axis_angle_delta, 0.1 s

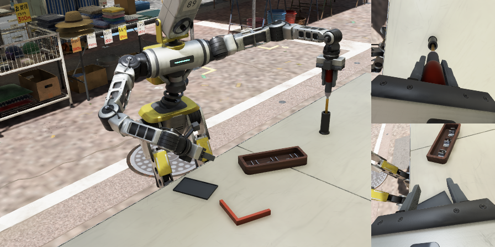R 505 -135 148, -20 77 -61, 97 25 1, 60. L 430 558 246, 0 2 -100, 91 41 1, 34. Base. Camera 1668 -807 930, -80 41 -43, 48 87 -6

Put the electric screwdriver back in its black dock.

right position: 0.0 0.0 0.0; rotation: 0.87 -0.39 0.31 0.2
left position: -0.1 0.0 -2.5; gripper: 2.5
base: 0.0 0.0 0.0
